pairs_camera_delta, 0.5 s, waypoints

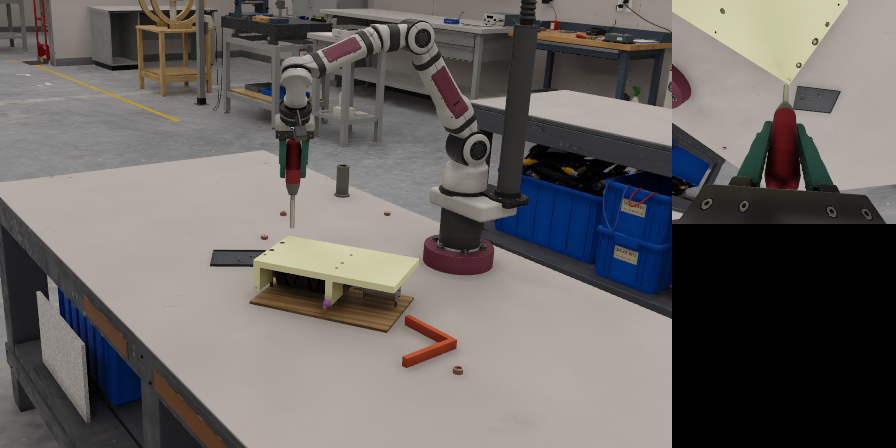R -95 -116 1747, -6 77 63, -99 0 -10, 33. Camera 699, 4 -95 -32

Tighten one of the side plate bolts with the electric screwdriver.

position x=-6 y=+10 z=-34 rotation rx=-0.6 ry=-0.2 rz=-0.1 grip=-33
